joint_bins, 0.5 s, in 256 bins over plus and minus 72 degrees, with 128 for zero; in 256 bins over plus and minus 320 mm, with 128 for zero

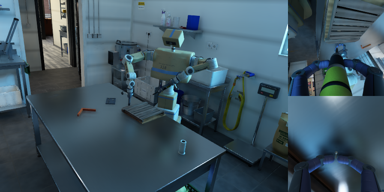R joints 90 27 -127 79 -53 4 -59, 428 -289 1, 1 0 -100, -91 -41 0, 6, tips 0 -12 130, 0 11 130. L joints 108 34 -118 112 -20 11 -22, 394 34 227, 7 -73 -68, 96 -14 25, 24, tips 0 22 130, 0 -19 130. Torso joints 496. Base. Camera 2226 536 894, -87 -33 -37, -38 92 7

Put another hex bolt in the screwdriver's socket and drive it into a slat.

127 128 128 127 129 128 128 0 128 130 128 128 127 128 128 128 128 128 128 128 128 19 128 128 128 128 128 128 128 128 128 128
